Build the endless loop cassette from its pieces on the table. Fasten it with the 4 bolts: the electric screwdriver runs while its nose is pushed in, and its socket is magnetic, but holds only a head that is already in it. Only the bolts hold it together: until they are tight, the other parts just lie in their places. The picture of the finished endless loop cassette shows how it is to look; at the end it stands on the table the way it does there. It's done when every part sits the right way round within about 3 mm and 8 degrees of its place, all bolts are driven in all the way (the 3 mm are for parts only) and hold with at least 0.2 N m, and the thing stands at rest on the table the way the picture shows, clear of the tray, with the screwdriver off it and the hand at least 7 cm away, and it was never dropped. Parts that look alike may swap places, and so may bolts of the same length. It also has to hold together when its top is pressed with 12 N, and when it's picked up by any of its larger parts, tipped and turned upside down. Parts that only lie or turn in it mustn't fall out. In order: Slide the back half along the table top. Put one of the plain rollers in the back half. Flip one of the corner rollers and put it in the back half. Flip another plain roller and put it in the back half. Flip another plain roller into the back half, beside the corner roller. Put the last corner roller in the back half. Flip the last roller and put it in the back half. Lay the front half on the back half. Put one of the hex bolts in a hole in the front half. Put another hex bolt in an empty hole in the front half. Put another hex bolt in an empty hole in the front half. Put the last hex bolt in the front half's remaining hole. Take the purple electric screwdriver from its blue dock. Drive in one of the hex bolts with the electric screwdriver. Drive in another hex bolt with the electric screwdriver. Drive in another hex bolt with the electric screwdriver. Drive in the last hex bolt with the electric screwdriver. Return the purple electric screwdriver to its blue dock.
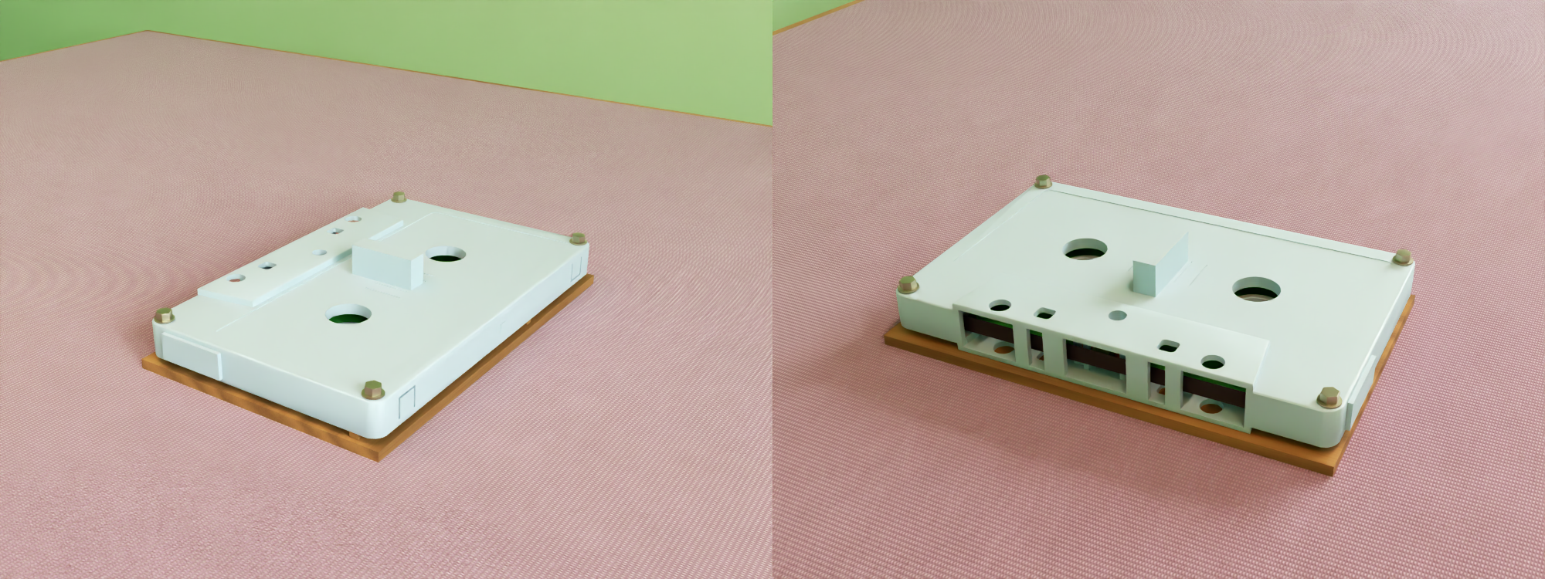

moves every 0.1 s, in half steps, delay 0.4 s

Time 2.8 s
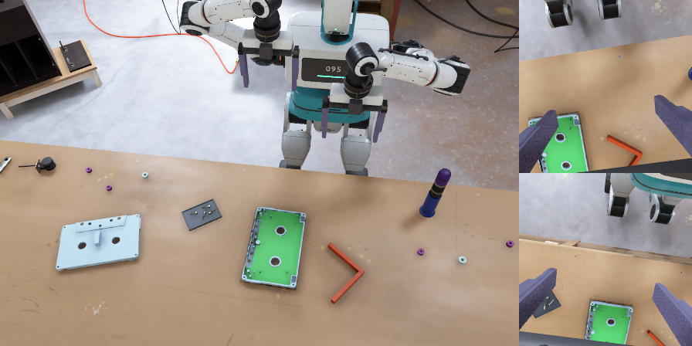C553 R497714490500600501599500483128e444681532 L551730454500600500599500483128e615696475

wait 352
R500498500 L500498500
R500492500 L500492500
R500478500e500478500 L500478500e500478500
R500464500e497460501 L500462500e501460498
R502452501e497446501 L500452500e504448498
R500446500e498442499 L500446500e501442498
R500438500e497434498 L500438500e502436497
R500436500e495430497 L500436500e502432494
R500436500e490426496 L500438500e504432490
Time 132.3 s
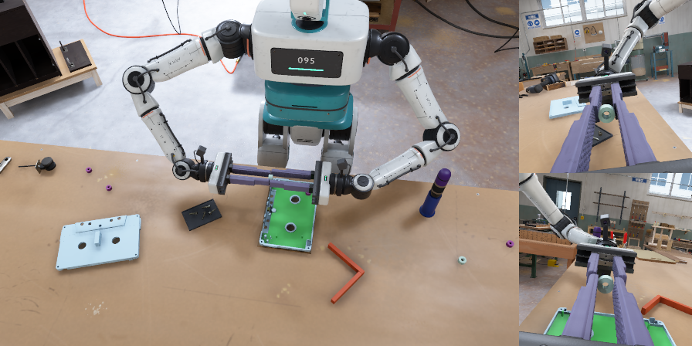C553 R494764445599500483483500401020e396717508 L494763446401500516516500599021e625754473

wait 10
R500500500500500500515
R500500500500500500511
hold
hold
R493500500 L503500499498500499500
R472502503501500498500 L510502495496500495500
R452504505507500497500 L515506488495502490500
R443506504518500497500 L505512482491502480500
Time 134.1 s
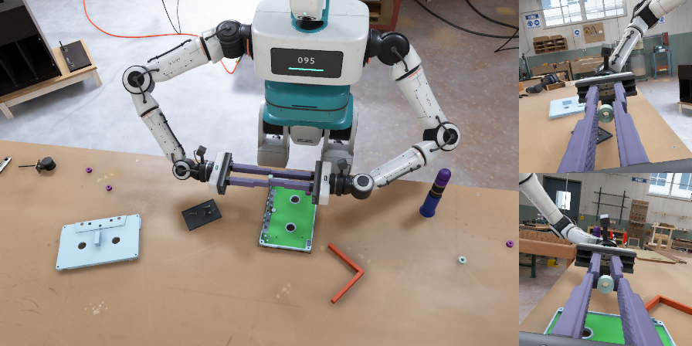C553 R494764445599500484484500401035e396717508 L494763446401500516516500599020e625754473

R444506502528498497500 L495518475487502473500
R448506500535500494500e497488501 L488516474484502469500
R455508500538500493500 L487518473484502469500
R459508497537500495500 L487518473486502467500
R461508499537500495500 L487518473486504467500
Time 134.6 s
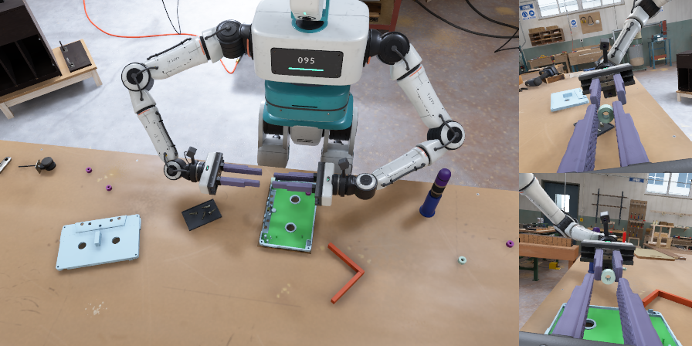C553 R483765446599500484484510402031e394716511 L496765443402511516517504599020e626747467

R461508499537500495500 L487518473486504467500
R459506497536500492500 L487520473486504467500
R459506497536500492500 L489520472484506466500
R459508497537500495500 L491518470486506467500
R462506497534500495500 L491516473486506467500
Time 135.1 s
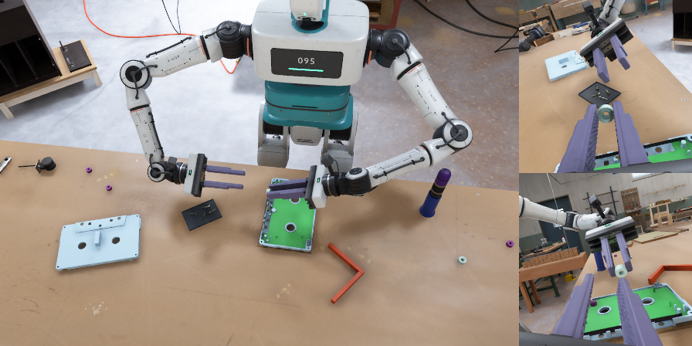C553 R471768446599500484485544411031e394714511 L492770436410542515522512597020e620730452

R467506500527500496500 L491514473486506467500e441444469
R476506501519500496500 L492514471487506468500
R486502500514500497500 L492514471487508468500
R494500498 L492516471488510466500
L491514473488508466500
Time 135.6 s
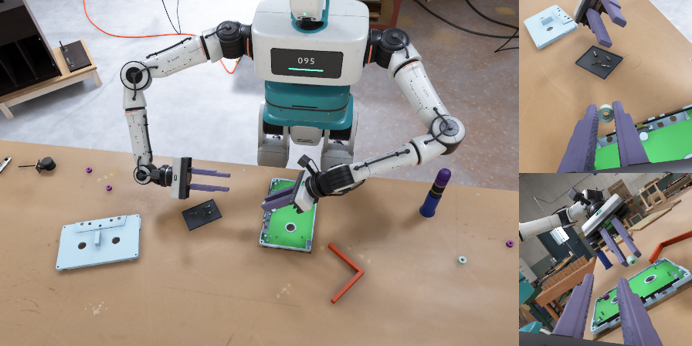C553 R460769446599499483489571430031e394715510 L489775428428569512532517593020e606716442

L491514473488508466500
L492512471488510466500
L493514474490510467500
L497518479490510467500e414480512
L503526488490510467500
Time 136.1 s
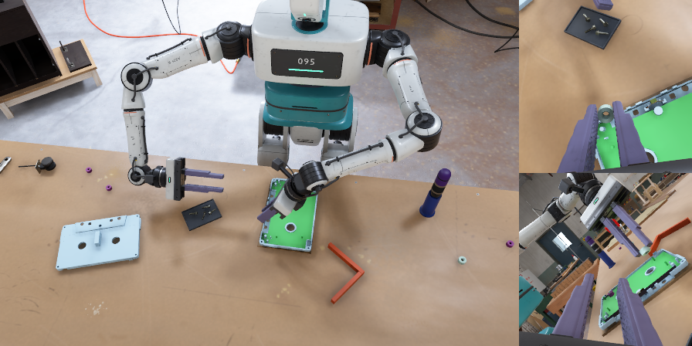C553 R458770446599499483490577437031e394715510 L487779420454588508544515588020e585706438

L507530493492510469500
L508530498492508471500
L507528500495508475500
L506530502496506483500
L504526500498502492500
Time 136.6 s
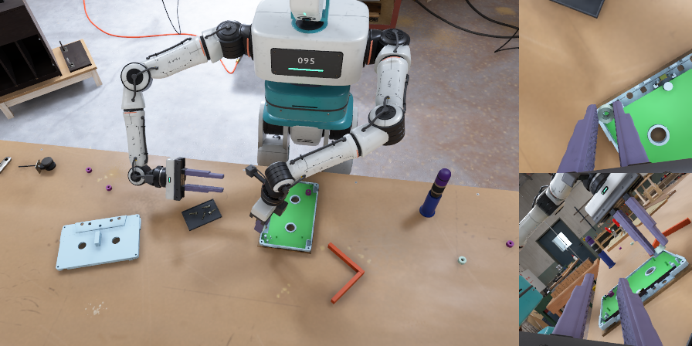C553 R458770446599499483490577436031e395715509 L486784415484599503556507582020e563703442

L501514498
hold
hold
hold
hold
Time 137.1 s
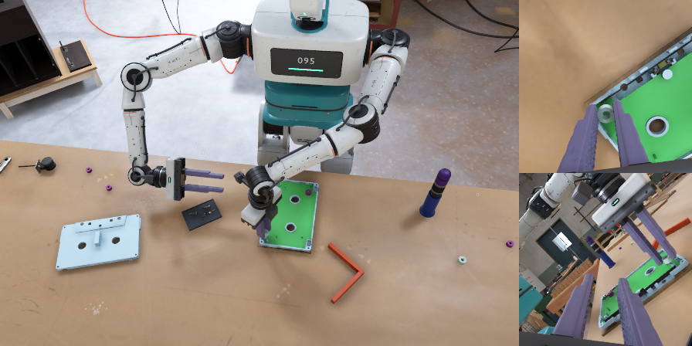C553 R458770446599499483490577436031e395715509 L488791415500600500561500579020e554707445

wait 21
L502502501
L503506499
L503508499
L500508500
L500506500
L500506500
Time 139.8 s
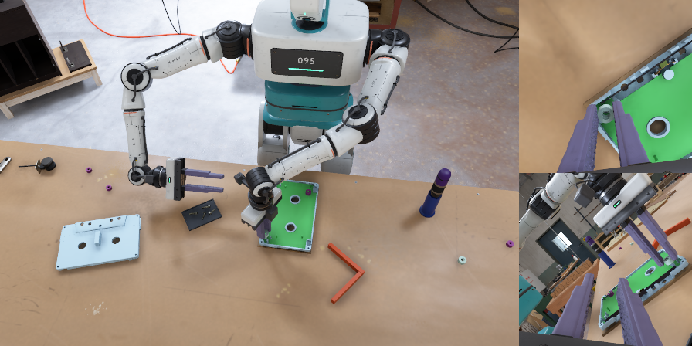C553 R458770446599499483490576436031e395715509 L488792415500600500561500579020e554707445

L500508500
L500510500
L500510500
L500508500
L500506500
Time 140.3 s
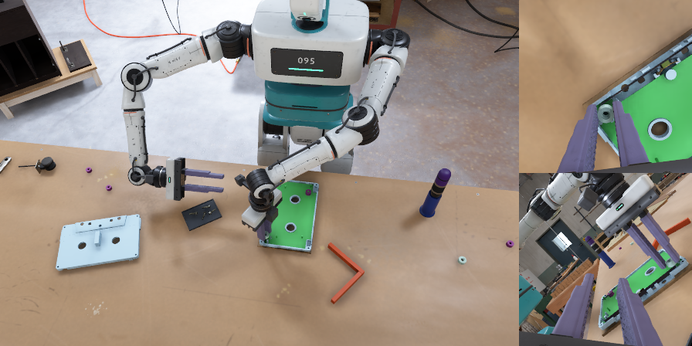C553 R458770446599499483490576436031e395715509 L488794415500600500561500580020e554708445

hold
hold
hold
hold
hold
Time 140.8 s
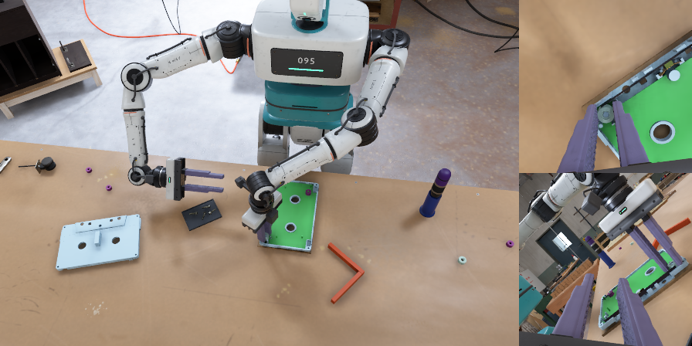C553 R458770446599499483490576436031e395715509 L488796415500600500561500579020e553709446

hold
hold
hold
hold
hold
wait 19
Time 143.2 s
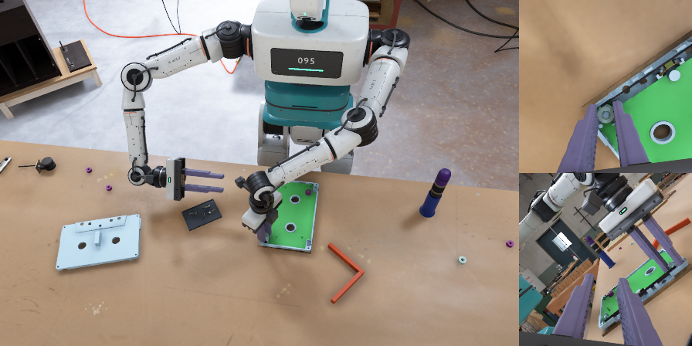C553 R458770446599499483490576436031e395715509 L488796415500600500561500579020e553709446

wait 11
L500500500500500500515
L500500500500500500506
hold
hold
hold
hold
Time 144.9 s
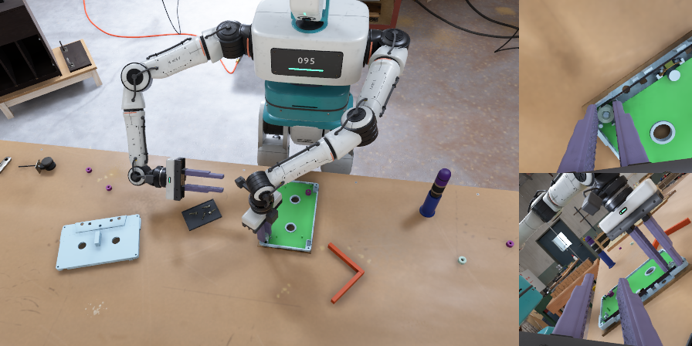C553 R458770446599499483490576436031e395715509 L488796415500600500561500579022e553709446

R499500502 L500498500
R485504505497500508500 L499480502
R467508507495498516505e492492523 L499458502
R448510512492498523500 L506436499
R435512516491498530500 L515426495e523450491
R428512516488498533500e487472535 L544440488
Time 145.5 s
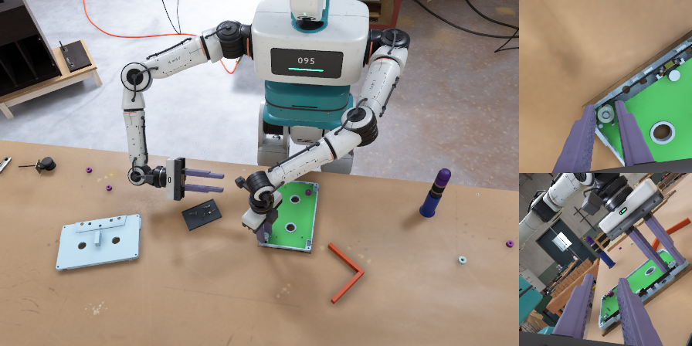C553 R457770446599500483489576436031e394714510 L488795415500600500561500579026e554708445

R425514516489496536500 L572466477e568468479
R423518517489494536500 L588488473
R419512515489494536503 L594490472
R419514515489492536500 L594498475
R419512515489490536500 L596500476e580490494
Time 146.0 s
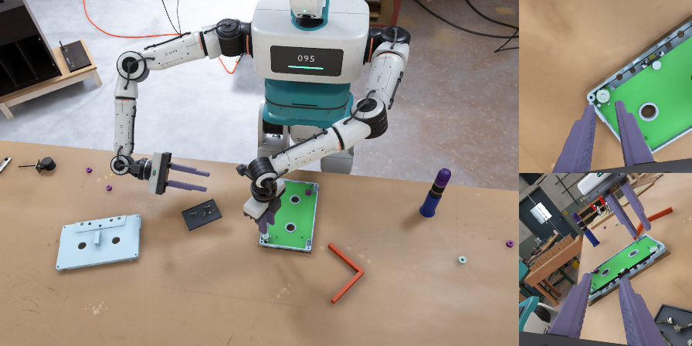C553 R441773450596524484472566430036e391709519 L495780413500600499561501579026e564698442

R419512515489490536500 L598502477
R418512516492490535504 L598500477
R420510518492488535500 L596498476
R420510518492488535500 L594496475e567492510
R419512515493488536500 L594496475
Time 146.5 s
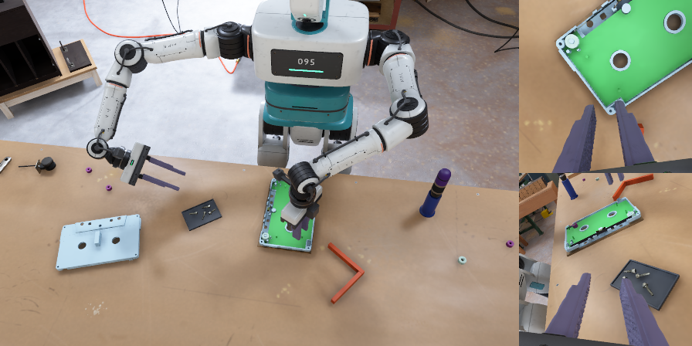C553 R418777454584553486458546421039e390706526 L520778406499600499561501579026e588695439

R418512514493486536504 L594496475
R417510515495484534500 L588498478
R414510519497484534500 L574498481
R414508519497484534500 L556498483e529496511
R415508517496484536504 L539500487
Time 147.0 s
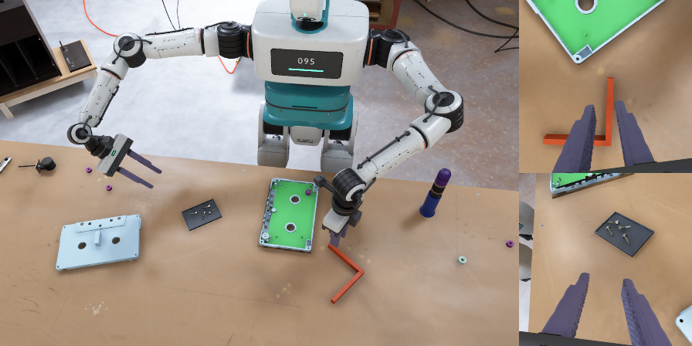C553 R396779459563577489456525414047e389703528 L546778399499600500561501579026e607694442

R415510517499484535500 L521500492
R415512517499484535500
R418512514502482534500
R422514514502482534500
R441526510503484533500
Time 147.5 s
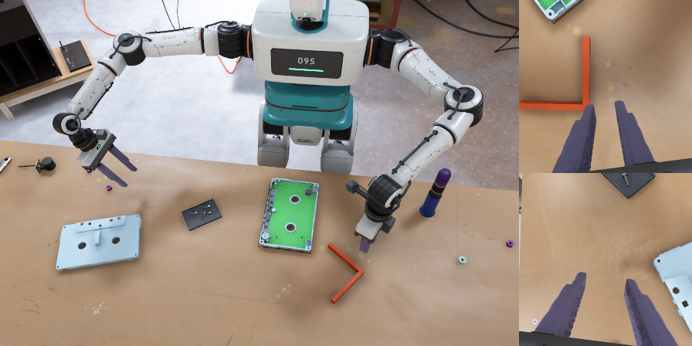C553 R373782464537593494464508407051e389702529 L562777394499600500561501579026e615694445

R461538508503486528505
R478542505501490520500
R491538504501494510500
R499522502501498506500
R500506500501500503505
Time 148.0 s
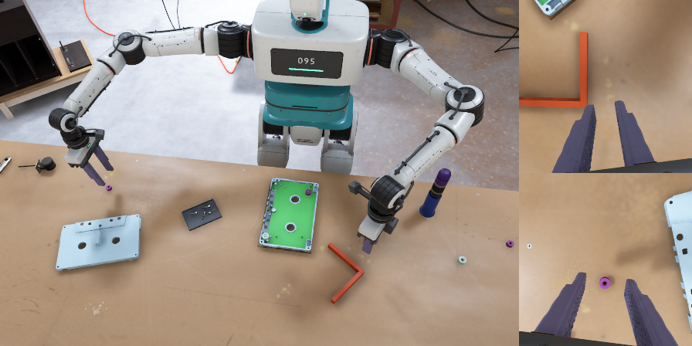C553 R353786467508600499478501402051e389702530 L563777394500600500561500579026e615694445

R500500500500500500497
hold
hold
R501500498500500500507
hold
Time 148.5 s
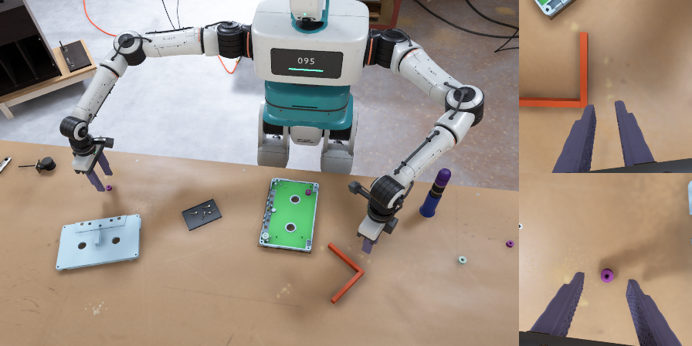C553 R351793468500600501482501402056e389703530 L562777394500600500561500579026e615694445

R500500500
hold
hold
hold
hold
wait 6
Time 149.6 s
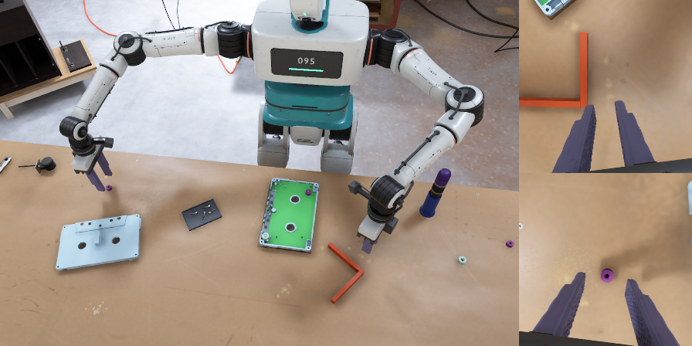C553 R351793468501600501482501402053e389703530 L562777394500600500561500579026e615694445

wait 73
R500502500500500500478
R501516498
R502532497500500500477
R503534499
R500528500
R499516502
hold
hold
R500498500500500500470
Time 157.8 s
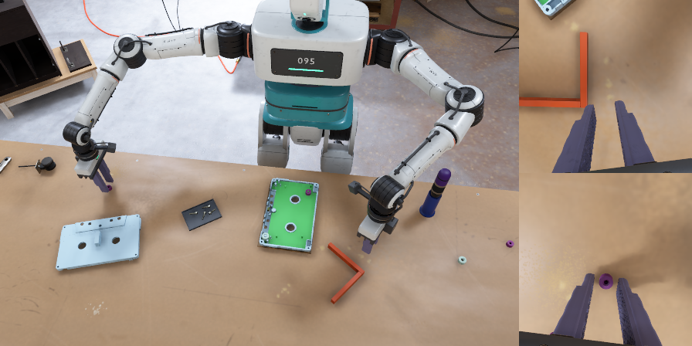C553 R352799468501600501482501402030e390704527 L562777394500600500561500579026e615694445

hold
hold
hold
hold
hold
hold
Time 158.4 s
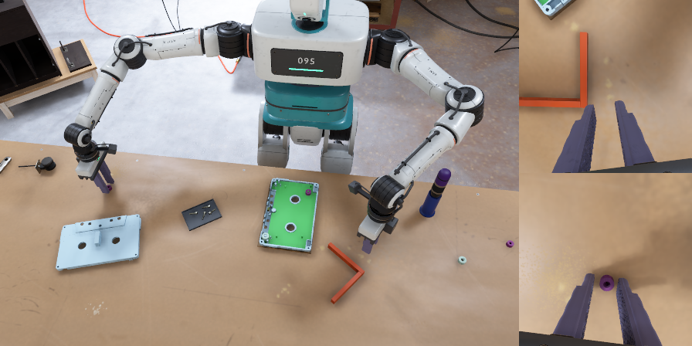C553 R352800468501600501482501402027e390704527 L562777394500600500561500579026e615694445

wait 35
R501486498499500497500 L493500507501498506500
R504464498497500493500 L481498514503496514500
R509438496497500486500 L471496527505494522500
R515420498496500476500 L460496536505492529500
R539426494496500469500 L454494542507490533500
R570448490495500466500 L452492545509488534500
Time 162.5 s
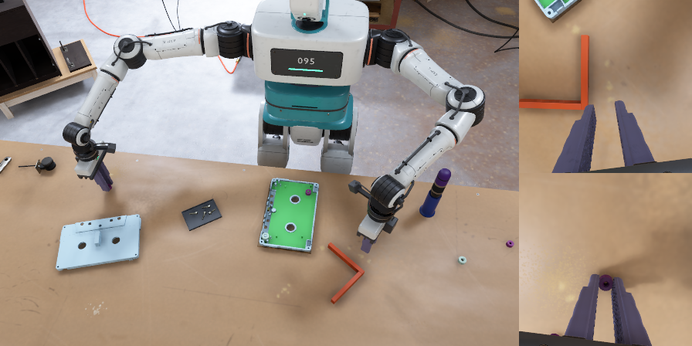C553 R352796467503600500482500402017e390704528 L561777396495600501559502580026e617695445

R593470488495500466500 L452492545509488534500e540516523
R606482487495498466500 L449492546511490535500
R611490486494498468500 L449492546511490538500
R611492486494500468500 L452492545512490536500
R611488486495500466500 L451490543511492535500
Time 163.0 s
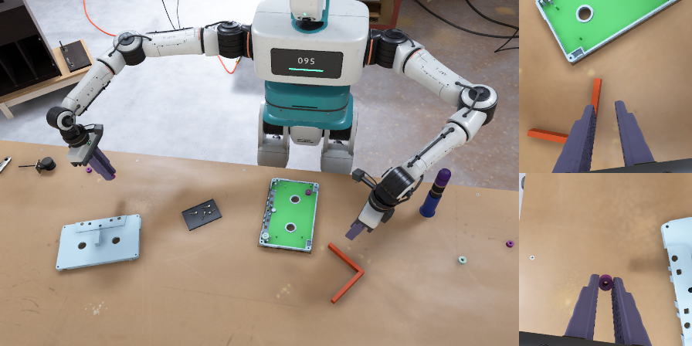C553 R366780465529596495482501402017e389702530 L549776407466594505549513586026e628699451

R611486483495500466500 L449490546512492536500
R609488482494500468500 L449490546513492535500
R609488482494500468500 L451486543513492535500
R609488482494500468500 L451484543515492536500
R608488484494500468500 L453486544515492536500e513534518
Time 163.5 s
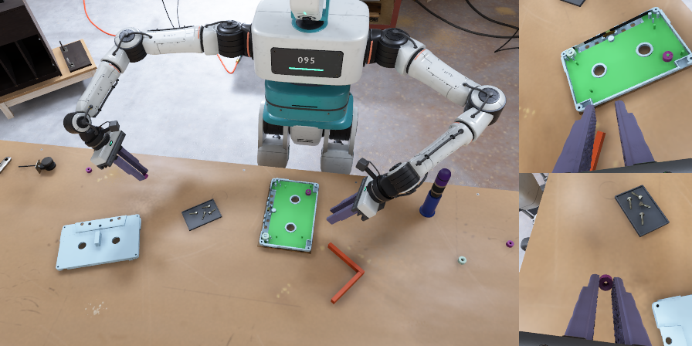C553 R396777461556583492483501401017e389703534 L535773420436576510536518592026e636708457

R606486482494502468500e501500491 L453486544515494536500
R606484482495502466500 L455488545516496534500
R606484482494500468500 L455488545516496534500
R605486484494500468500 L455488547516496534500e499578528
R604486486494500468500e502508475 L456484543515496536500e493590533
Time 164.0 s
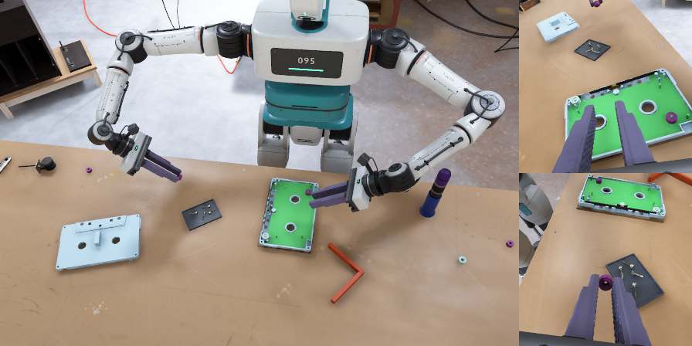C553 R426774456577563488484501401017e389705534 L522769432414550514524514596026e640717462

R607488485494500468500 L455484537517496537500e483594534
R603484483493502470500 L452486526516498534500e468590532
R601484486494502468500 L451492516515500529500e457586527
R601484484494500468500 L453494510510500521500
R602486485496500469500 L460498507507500512500e464550512
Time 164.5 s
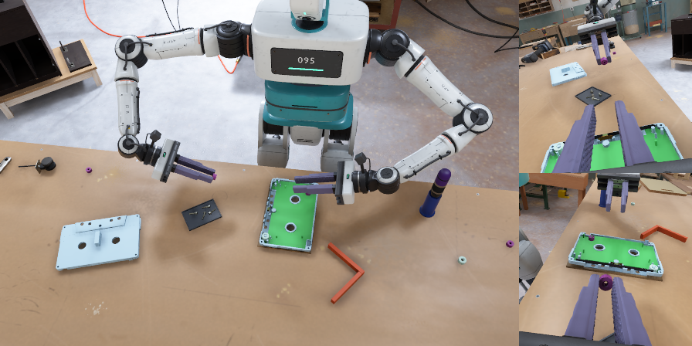C553 R455769451592536486484501401017e390707527 L509766443403518516517506598026e638737469

R595488485496500473500e517532447 L473498504
R583492485495502475500 L489500502501498503500
R565496487496502483500
R548498492498500492500 L500500500500500500500
R525498497499500497500
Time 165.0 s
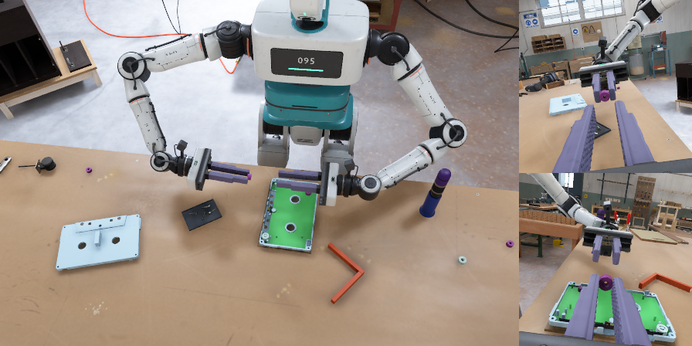C553 R482765447598508485485501401017e393714515 L498764446401500517517500599026e628752473

R508500498
R500500500
hold
hold
R500500500
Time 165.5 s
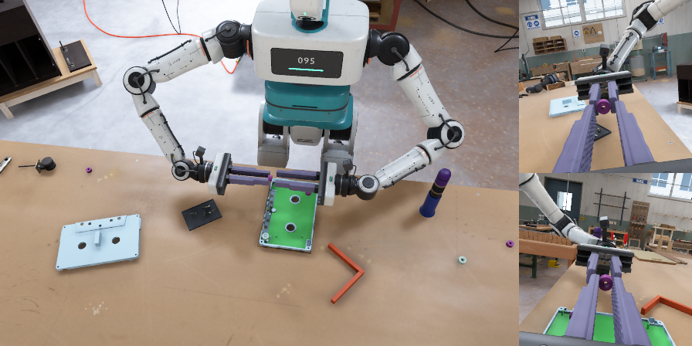C553 R493764445599500484484500401017e396719509 L498764446401500516516500599026e628753473

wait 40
L496500500
L489500498
L483498496e486512500
L484498499
L487500501
L492500502
L496500500
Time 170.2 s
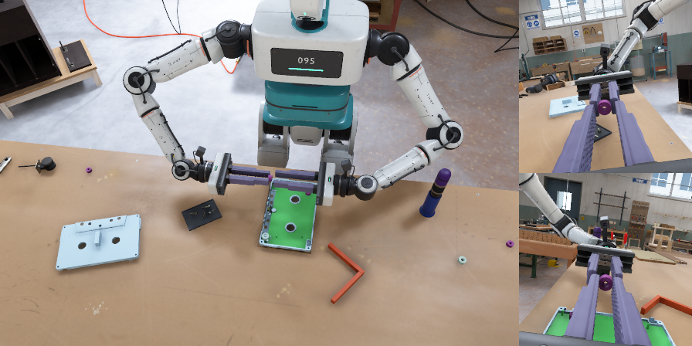C553 R493764445599500484484500401017e396719509 L496764446401500516516500599026e626754473

hold
hold
L500500500500500500474
hold
hold
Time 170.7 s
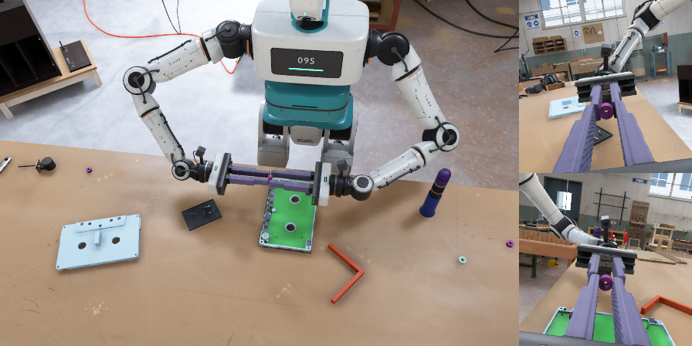C553 R493764445599500484484500401017e396719509 L494764446401500516516500599026e624755473

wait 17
R502500501500500500515
R502500501500500500510
hold
hold
R498500499
hold
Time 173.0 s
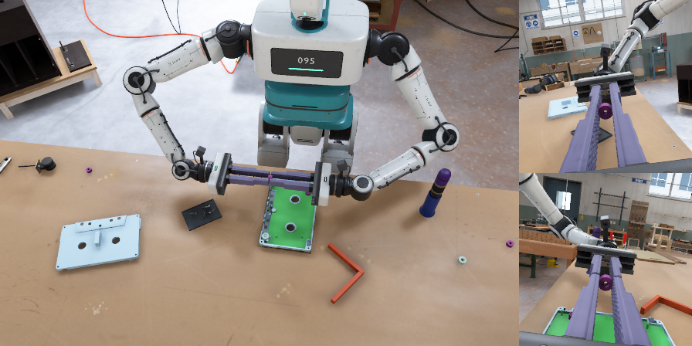C553 R493764445599500484484500401019e396719509 L494764446401500517517500599018e624755473

R487500501 L508502498499500497500
R466498505503500499500 L521504492498500492500
R452500505511500498500e492486512 L524508485496500483500
R446506503524500496500 L520514477497502475500
R448508500531500496500 L516518472496502469500
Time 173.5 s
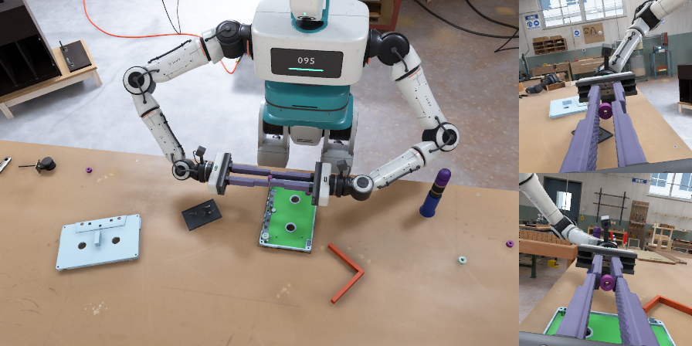C553 R492765445599500484484500401027e395719509 L494764446401500516516500599018e625754473

R454508501535500494500 L515520469494500465500
R458506499536500492500 L513520468493500462500
R458508499537500495500 L513518468493500462500
R458508499537498495500 L515518469493500462500
R459506497537500495500 L517518470493500462500
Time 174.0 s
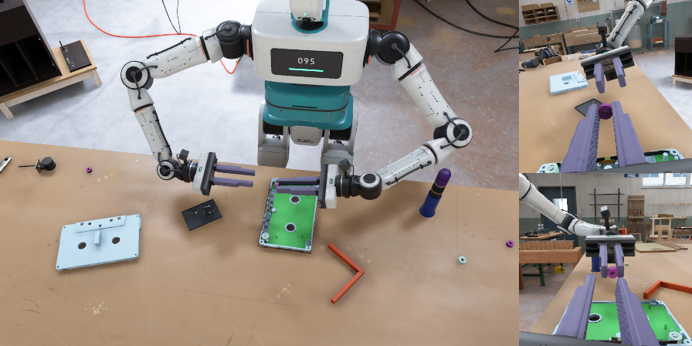C553 R479766446599500483484522404027e394716513 L500768439404524516516500599018e629741464

R462506497538500493500e503494492 L515518469493500462500
R459508497536500492500 L517518470493500462500
R462508497535500494500 L518518469495500463500
R464508496531500496500 L519518467495500463500
R470504495525500497500 L519516467493500462500
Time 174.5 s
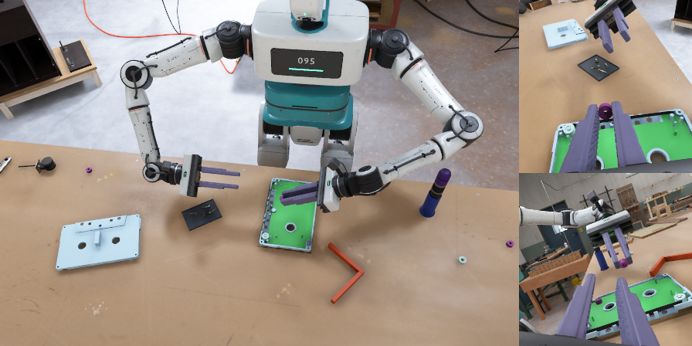C553 R468768446599500483486555418027e394715512 L504773431419556513517501599018e626724453

R478504498518500497500 L520514468493500462500
R487502501511500498500 L520514468493500462500
L520516468493500462500
R498500499 L519514470494500465500
L518514471494502465500
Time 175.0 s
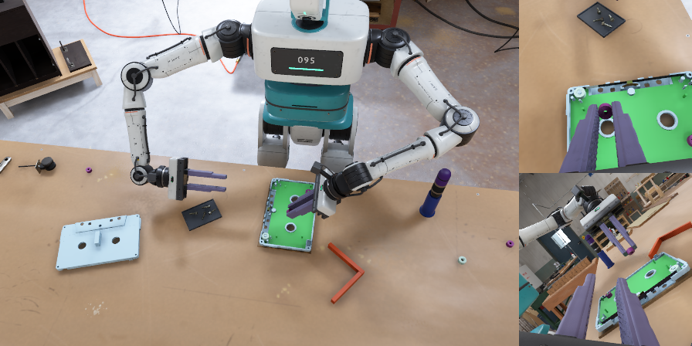C553 R459770446599500483489575435027e394716510 L509777422443581509517500599018e616712445

L517520477493502462500
L511526486493500462500
L510530495494500465500
L511532498494500468500
L508532498495500475500
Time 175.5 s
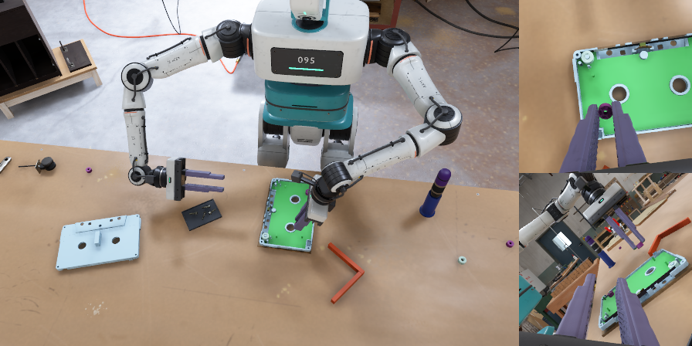C553 R458770446599499483490577437027e395716510 L514782414474596505518500598018e600704440

L504530500497500486500
L503522502500500493500
L502510501499500497500
L500502500
hold
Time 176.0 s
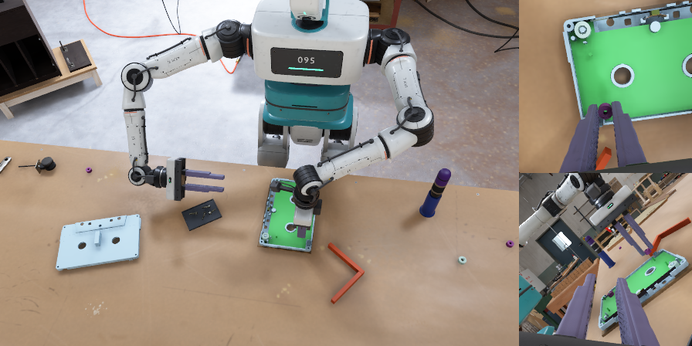C553 R458770446599499483490577436027e395716510 L517790413499600500518500598018e585704438

hold
hold
L500500500
hold
hold
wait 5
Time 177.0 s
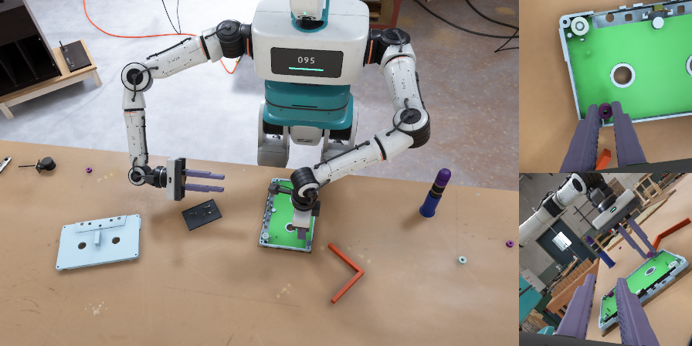C553 R458770446599499483490577436027e395716510 L517791413500600500518500598018e584704438

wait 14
L500504500
L500508500
L500508500
L501506498
L501506498
L500508500e497496501
L500510500
L500512500
L500512500
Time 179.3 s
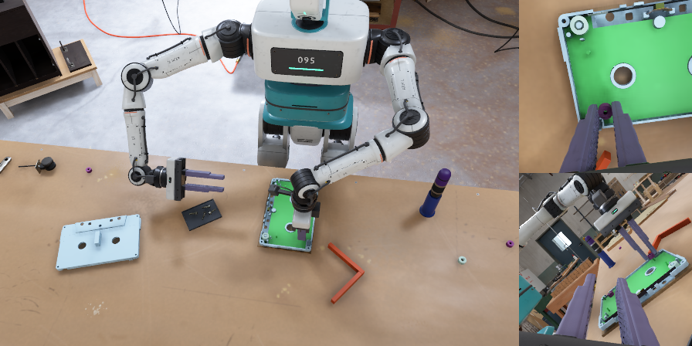C553 R458770446599499483490577436027e395716510 L517793413500600500518500598018e584705438

R500500500 L500508500
L500506500
L500502500
hold
hold
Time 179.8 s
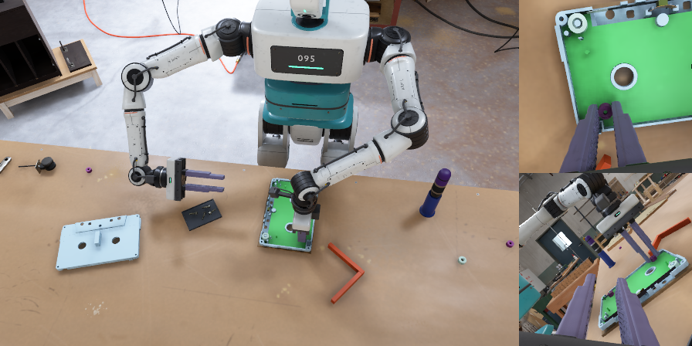C553 R458770446599499483490577436027e395715509 L517796413500600500518500598018e583706439

hold
hold
hold
hold
hold
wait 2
